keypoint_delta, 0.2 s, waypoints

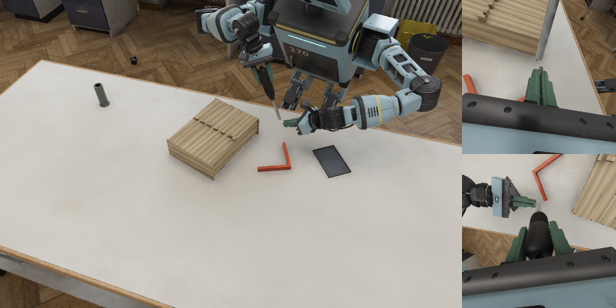R 111 805 1060, 35 90 -24, -91 39 12, 36. L 200 974 1007, -68 56 47, 56 0 83, 2. Base. Camera 1107, -1 75 66, 100 2 0

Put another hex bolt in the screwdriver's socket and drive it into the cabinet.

R501499500468513504534485495 L499498500497500496503500504 B500500500
